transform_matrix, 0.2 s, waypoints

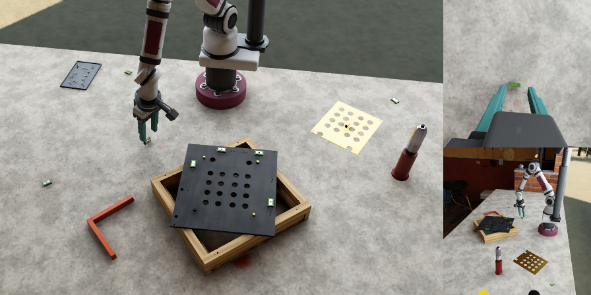R 262 -178 44, -14 -15 -98, -87 49 4, 38. Camera 1135 170 966, -67 -10 -73, -15 99 0
matrix: -0.472 -0.871 -0.135 0.262 -0.859 0.489 -0.152 -0.178 0.198 0.045 -0.979 0.044; gripper: 0.038

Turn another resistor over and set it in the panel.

matrix: -0.496 -0.862 -0.104 0.263 -0.845 0.507 -0.172 -0.177 0.201 0.002 -0.980 0.032
